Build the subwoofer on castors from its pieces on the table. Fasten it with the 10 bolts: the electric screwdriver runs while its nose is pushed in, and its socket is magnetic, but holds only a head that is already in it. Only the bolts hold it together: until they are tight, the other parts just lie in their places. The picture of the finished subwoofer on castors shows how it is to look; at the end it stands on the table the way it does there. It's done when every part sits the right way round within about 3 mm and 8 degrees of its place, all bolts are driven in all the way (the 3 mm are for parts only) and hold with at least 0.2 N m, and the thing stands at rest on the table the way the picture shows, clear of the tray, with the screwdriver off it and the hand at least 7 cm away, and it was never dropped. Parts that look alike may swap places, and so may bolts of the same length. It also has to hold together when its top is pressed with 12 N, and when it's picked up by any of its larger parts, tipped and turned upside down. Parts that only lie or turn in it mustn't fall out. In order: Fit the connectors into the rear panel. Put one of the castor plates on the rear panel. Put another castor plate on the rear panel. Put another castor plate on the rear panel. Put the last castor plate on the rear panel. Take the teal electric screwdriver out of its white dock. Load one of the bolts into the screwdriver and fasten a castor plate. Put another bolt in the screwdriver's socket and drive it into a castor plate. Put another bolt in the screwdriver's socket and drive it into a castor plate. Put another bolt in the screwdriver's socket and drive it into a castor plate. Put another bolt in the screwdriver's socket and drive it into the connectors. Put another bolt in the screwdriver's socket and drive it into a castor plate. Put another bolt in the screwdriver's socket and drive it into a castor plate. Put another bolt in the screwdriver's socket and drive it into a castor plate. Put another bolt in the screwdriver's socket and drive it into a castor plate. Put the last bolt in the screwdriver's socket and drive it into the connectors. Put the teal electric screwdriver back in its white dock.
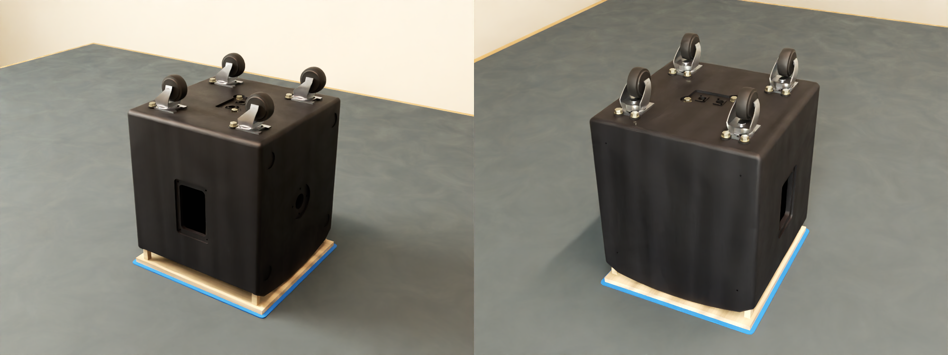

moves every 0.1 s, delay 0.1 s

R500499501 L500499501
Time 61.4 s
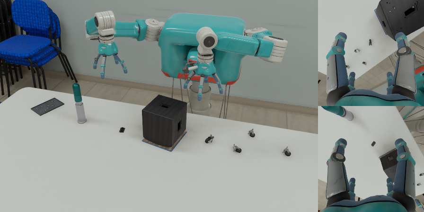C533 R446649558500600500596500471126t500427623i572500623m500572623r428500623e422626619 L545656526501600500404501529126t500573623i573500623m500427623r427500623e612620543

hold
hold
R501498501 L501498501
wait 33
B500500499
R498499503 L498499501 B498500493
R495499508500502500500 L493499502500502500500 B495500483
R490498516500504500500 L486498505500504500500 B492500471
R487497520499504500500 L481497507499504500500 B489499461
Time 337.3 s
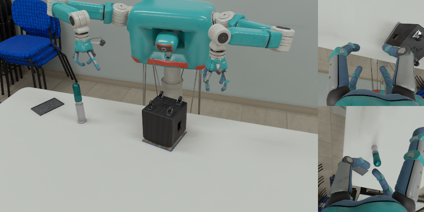C533 R412655587500600499427499431011t500488611i597500608m500513611r404500608e374604652 L551655531501600500424500435070t500542623i541500623m500459623r459500623e616616550

R490499514500503500500 L483498498500503500500 B496493434
R491499514500503500500 L483498500500503500500 B496491427
R492498514500503500500 L484499501500503500500 B496489422
R493498514500503500500 L485499502499503500500 B496487418
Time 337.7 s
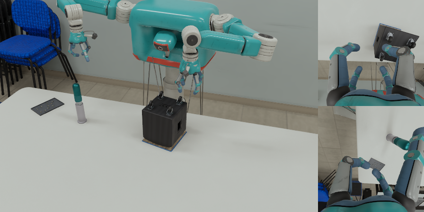C533 R400655615500600499413499451011t500488611i597500608m500513611r404500608e380603689 L522655528501600500410501456070t500542623i541500623m500459623r459500623e589617531

R494499512500502500500 L487498503499502500500 B497484416
R495499511500501500500 L489498505 B497482413
R496499509500501500500 L491499505500501500500 B498479413
R497498507 L494499505 B499477411
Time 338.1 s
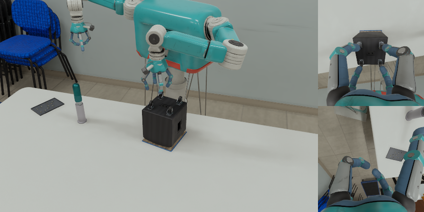C533 R396655653500600499402499478011t500488611i597500608m500513611r404500608e398602725 L488655534501600499401501483070t500542623i541500623m500459623r459500623e556617519

R497498507500501500500 L495498505500501500500 B500474413
R496499503500500500500 L498498504500500500500 B500472421
R496498497500498500500 L504499501500498500500 B500470427
R496498493500497500500 L509499499500497500500 B500467434
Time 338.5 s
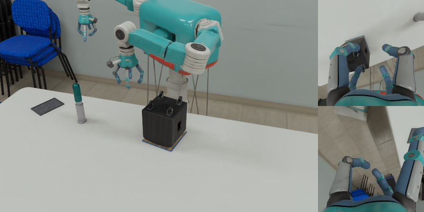C533 R400655681499600499400499500011t500488611i597500608m500513611r404500608e422602753 L463655545501600499400501505070t500542623i541500623m500459623r459500623e522617513

R494499492500497500500 L509498499500497500500 B501465442
R494499491500497500500 L509498497500497500500 B500463449
R494498491500497500500 L509499496500497500500 B500461459
R494498489500496501500 L512499494500496500500 B499459461
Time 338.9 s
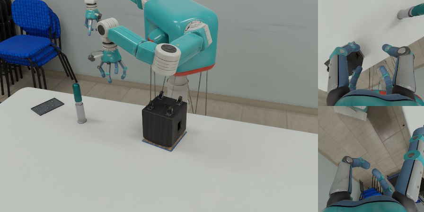C533 R404655697500600499401500513011t500488611i597500608m500513611r404500608e436603764 L449655554501600499402501518070t500542623i541500623m500459623r459500623e503617511

R496498494 L509498498 B499458465
R495499494500498500500 L507498498500498500500 B499456472
R495498493500498500500 L508498497501497500500 B500455480
R493498489500496500500 L511499493501496500500 B500454493
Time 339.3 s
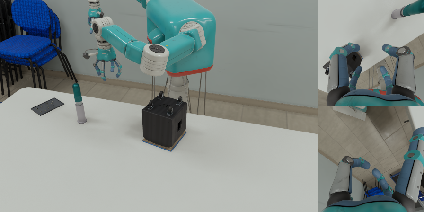C533 R407655705499600499402499520011t500488611i597500608m500513611r404500608e444604768 L443655560501600499403501524070t500542623i541500623m500459623r458500623e493616511

R492498485500495500500 L514499490500496500500
R493498484500496500500 L514498490500496500500
R497498491 L510498494
L504498499
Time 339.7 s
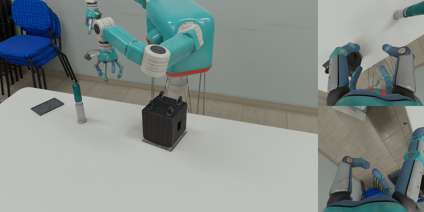C533 R403655698499600499401499513011t500488611i597500608m500513611r404500608e438606763 L448655555501600500402501518070t500542623i541500623m500459623r458500623e500616507

R502499502 L500498502
R502499502 L498499502
hold
R501498501
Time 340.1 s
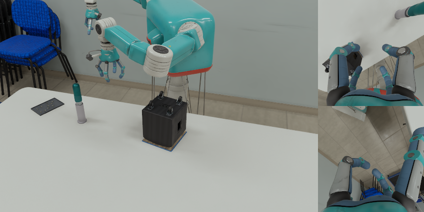C533 R403655699499600499401499514011t500488611i597500608m500513611r404500608e438606763 L447655556501600500402501519070t500542623i541500623m500459623r458500623e499616508

hold
hold
B500500500
L501499500
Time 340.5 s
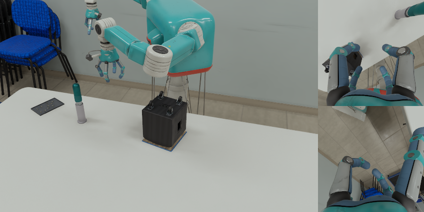C533 R404655699499600499401499514011t500488611i597500608m500513611r404500608e437606763 L447655556501600500402501519070t500542623i541500623m500459623r458500623e500616508

hold
R502499502 L500498501
R503498502 L500498502
R501499500 L495500503
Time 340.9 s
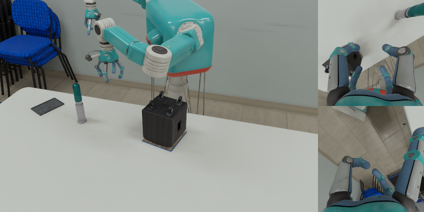C533 R404655699499600499401499514011t500488611i597500608m500513611r404500608e438605763 L447655556501600500402501519070t500542623i541500623m500459623r458500623e499616508

R499499498 L486503505
L475505509
L467507513
L462508515
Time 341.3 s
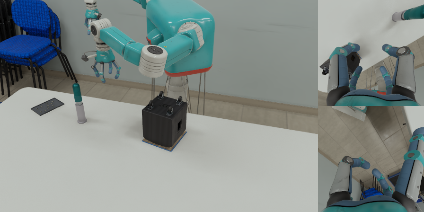C533 R403655699499600499401499514011t500488611i597500608m500513611r404500608e438606763 L439658559501600500402501519070t500542623i541500623m500459623r458500623e490618513

L459510516
L459510517500500501500
L460510517
L461509517
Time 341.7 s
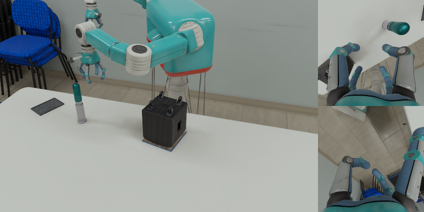C533 R403655699499600499401499514011t500488611i597500608m500513611r404500608e438606763 L421663565501600500402501519070t500542623i541500623m500459623r458500623e477621525

L461508517
L463507516
L467506514
L477504509
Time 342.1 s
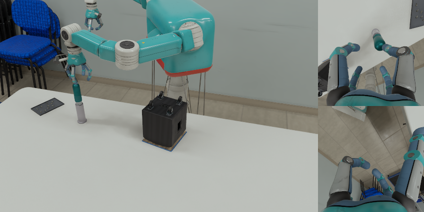C533 R403655699499600499401499514011t500488611i597500608m500513611r404500608e438606763 L404667572501600500402501519070t500542623i541500623m500459623r458500623e466622540

L487502505
L495500502
L499498501
L501498500500500501500
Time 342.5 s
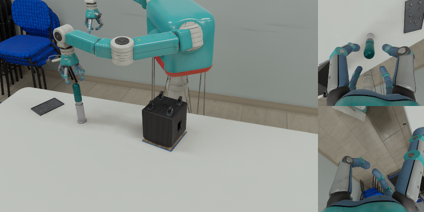C533 R404655699499600499401499514011t500488611i597500608m500513611r404500608e438606763 L399668574501600500402501519070t500542623i541500623m500459623r458500623e464622544

L501498500
hold
hold
hold
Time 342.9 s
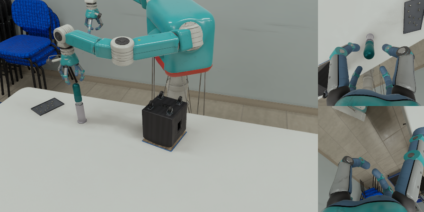C533 R404655699499600499401499514011t500488611i597500608m500513611r404500608e438606763 L399668574500600500402500519070t500542623i541500623m500459623r458500623e464622543

hold
hold
hold
hold
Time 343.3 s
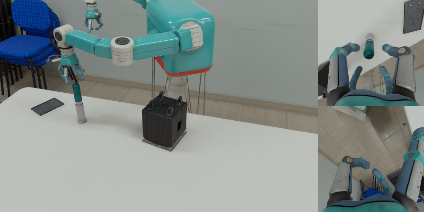C533 R404655699499600499401499514011t500488611i597500608m500513611r404500608e438606763 L399668574500600500402500519070t500542623i541500623m500459623r458500623e464622543

hold
hold
hold
hold
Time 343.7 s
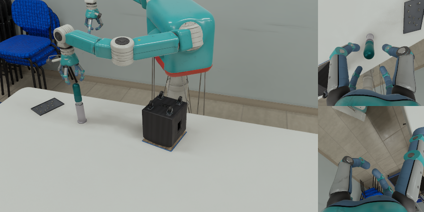C533 R404655699499600499401499514011t500488611i597500608m500513611r404500608e438606763 L399668574500600500402500519070t500542623i541500623m500459623r458500623e464622543

hold
hold
hold
hold
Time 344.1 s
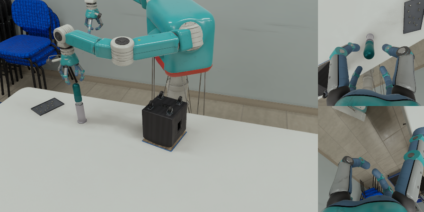C533 R404655699499600499401499514011t500488611i597500608m500513611r404500608e438606763 L399668574500600500402500519070t500542623i541500623m500459623r458500623e464622543

L501499500
L502501500
L503506499
L505514498
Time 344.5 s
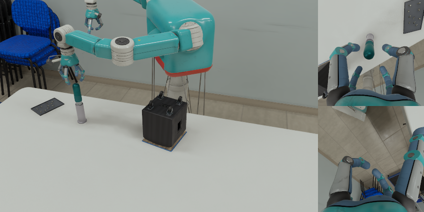C533 R404655699499600499401499514011t500488611i597500608m500513611r404500608e438606763 L399669574500600500402500519070t500542623i541500623m500459623r458500623e464623543

L505521498t500495500i495500500m500505500r505500500
L503527499
L502531500t500495500i495500500m500505500r505500500
L502531500t500496500i495500500m500505500r505500500
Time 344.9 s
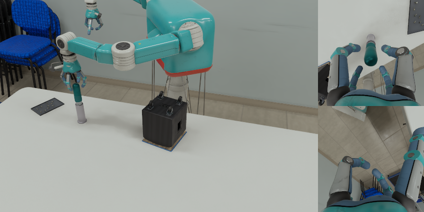C533 R404655699499600499401499514011t500488611i597500608m500513611r404500608e438606763 L400680573500600500402500519062t500538623i538500623m500462623r462500623e465629542

L502527500t500494499i490500498m500510498r510500498
L502521500t500481494i473500490m500526490r527500490
L501515500500500500500t500470487i460500478m500540478r540500478
L501509500t500470484i462500475m500538475r538500475
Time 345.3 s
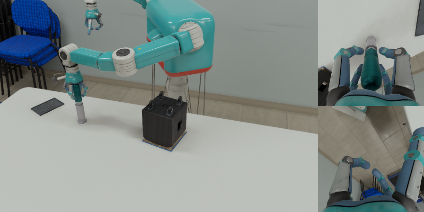C533 R404655699499600499401499514011t500488611i597500608m500513611r404500608e438606763 L401692573500600500402500519032t500523620i521500619m500478619r477500619e466634542

L501507500t500511505i512500506m500489506r490500505
Lt500514506i515500507m500487507r488500506
Lt500515505i517500506m500485506r487500505
Lt500506501i508500502m500493502r493500502
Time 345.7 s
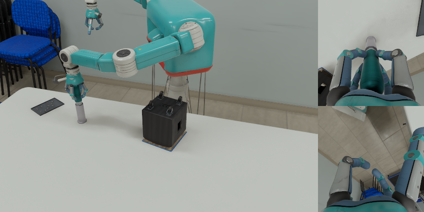C533 R403655699499600499401499514011t500488611i597500608m500513611r404500608e438606763 L401695573501600500402501519051t500533624i531500624m500468624r469500624e466635543

Lt500499499i500500499m500500499r500500499
Lt500497499i497500499m500503499
Lt500497499r502500499
Lr501500500
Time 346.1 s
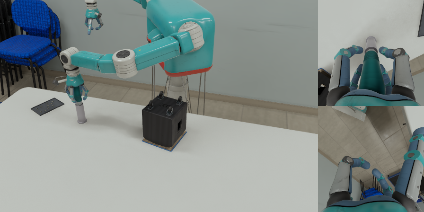C533 R404655699499600499401499514011t500488611i597500608m500513611r404500608e438606763 L401694573501600500402501519051t500532623i532500623m500468623r468500623e466635543

Lt500499500
hold
hold
hold
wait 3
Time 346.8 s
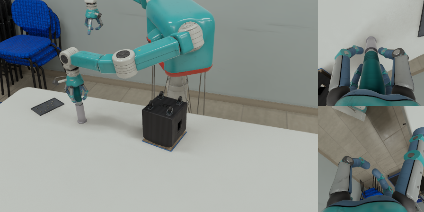C533 R404655699499600499401499514011t500488611i597500608m500513611r404500608e438606763 L401694573501600500402501519049t500531623i531500623m500469623r469500623e466635543

hold
hold
hold
hold
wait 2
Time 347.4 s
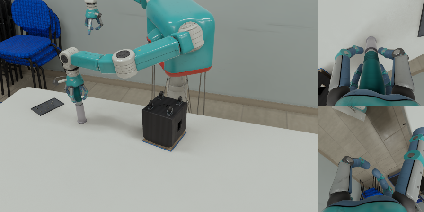C533 R404655699499600499401499514011t500488611i597500608m500513611r404500608e438606763 L401694573501600500402501519049t500531623i531500623m500469623r469500623e466635542

hold
hold
hold
hold
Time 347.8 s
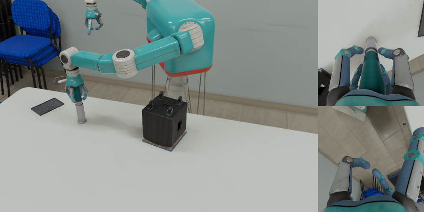C533 R404655699499600499401499514011t500488611i597500608m500513611r404500608e438606763 L401694573501600500402501519049t500531623i531500623m500469623r469500623e466635543

L501498501
hold
L502498501t500495500i494500500m500506500r505500500
hold
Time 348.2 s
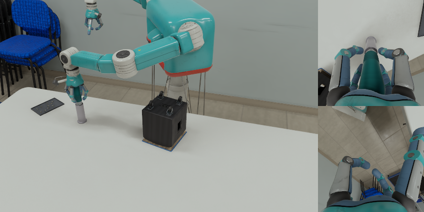C533 R404655699499600499401499514011t500488611i597500608m500513611r404500608e438606763 L401694574501600500402501519048t500530623i531500623m500469623r469500623e466635542

L501498500t500495500i494500500m500506500r505500500
Lt500495500i494500500m500506500r505500500
Lt500495500i494500500m500506500r505500500
Lt500495500i494500500m500506500r505500500
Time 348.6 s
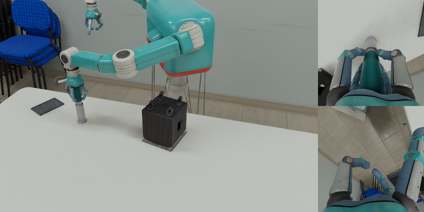C533 R404655699499600499401499514011t500488611i597500608m500513611r404500608e438606763 L401694574501600500402501519034t500524623i524500624m500476624r475500623e466635542

Lt500500499i494500500m500501500r505500500
Lt500492496i487500494m500513494r512500495
Lt500478488i470500481m500531481r529500482
Lt500469479i459500465m500542465r541500466
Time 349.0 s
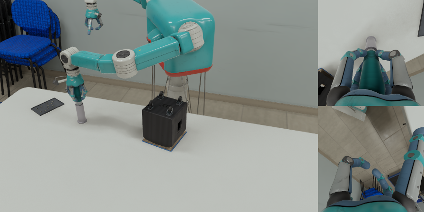C533 R404655699499600499401499514011t500488611i597500608m500513611r404500608e438606763 L401694574501600500402501519030t500522623i521500624m500479623r478500623e466635542

Lt500468478i458500463m500543463r542500464
hold
Lr541500466
hold
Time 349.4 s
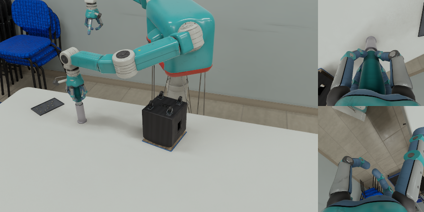C533 R403655699499600499401499514011t500488611i597500608m500513611r404500608e438606763 L401694574501600500402501519028t500520622i520500623m500480623r479500622e466635542

hold
hold
hold
hold
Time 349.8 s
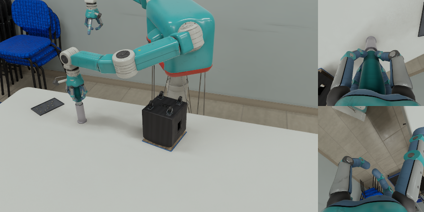C533 R403655699499600499401499514011t500488611i597500608m500513611r404500608e438606763 L401694574501600500402501519028t500520622i520500623m500480623r479500622e466635542

Lm500542464
hold
Lr541500465
hold
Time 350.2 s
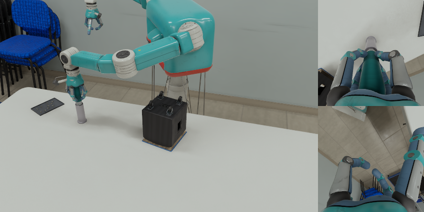C533 R403655699499600499401499514011t500488611i597500608m500513611r404500608e438606763 L401694574501600500402501519028t500520622i520500623m500480623r479500622e466635542

hold
hold
hold
hold
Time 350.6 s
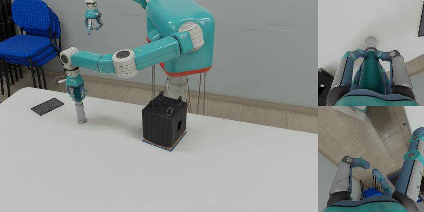C533 R403655699499600499401499514011t500488611i597500608m500513611r404500608e438606763 L401694574501600500402501519028t500520622i520500623m500480623r479500622e466635542

hold
hold
hold
hold
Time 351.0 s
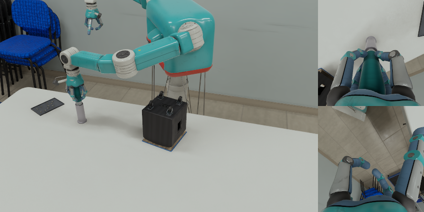C533 R403655699499600499401499514011t500488611i597500608m500513611r404500608e438606763 L401694574501600500402501519028t500520622i520500623m500480623r479500622e466635542

hold
L500493501
L500487501
L500478500
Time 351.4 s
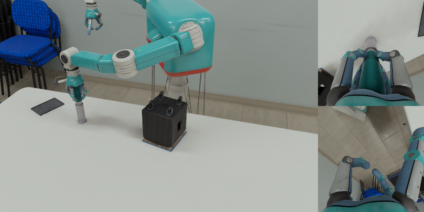C533 R403655699499600499401499514011t500488611i597500608m500513611r404500608e438606763 L401692574501600500402501519028t500520622i520500623m500480623r479500622e466634542

L501469499
L502462499
L501458500
L501457501
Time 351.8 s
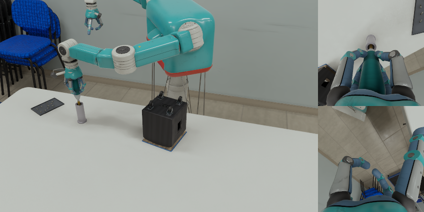C533 R403655699499600499401499514011t500488611i597500608m500513611r404500608e438606763 L401680573500600500402500519028t500520622i520500623m500480623r479500622e465626541

L501458501
L501465500
L501474500
L501485501
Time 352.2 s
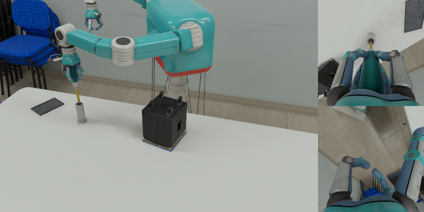C533 R403655699499600499401499514011t500488611i597500608m500513611r404500608e438606763 L401665573501600500402501519028t500520622i520500623m500480623r479500622e465619542

hold
hold
L501498500t500470479
hold
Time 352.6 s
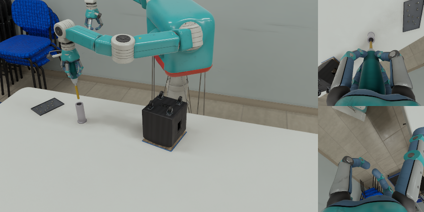C533 R403655699499600499401499514011t500488611i597500608m500513611r404500608e438606763 L401663573501600500402501519028t500520622i520500623m500480623r479500622e465618542

hold
hold
Li459500463
hold
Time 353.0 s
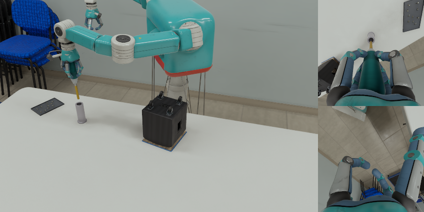C533 R403655699499600499401499514011t500488611i597500608m500513611r404500608e438606763 L401663573501600500402501519028t500520622i520500623m500480623r479500622e465618542

hold
hold
hold
hold
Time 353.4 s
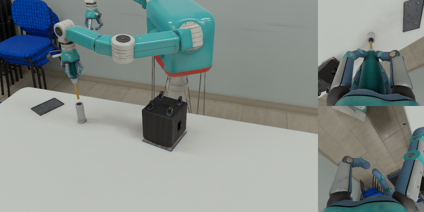C533 R403655699499600499401499514011t500488611i597500608m500513611r404500608e438606763 L401663573501600500402501519028t500520622i520500623m500480623r479500622e465618542

hold
hold
hold
hold
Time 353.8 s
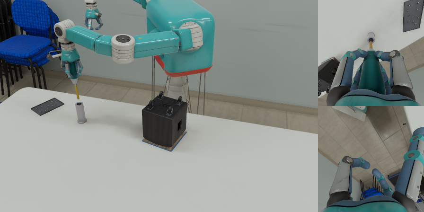C533 R403655699499600499401499514011t500488611i597500608m500513611r404500608e438606763 L401663573501600500402501519028t500520622i520500623m500480623r479500622e465618542

hold
L505495499500498500500
L510492496500495500500
L519487490500491500500
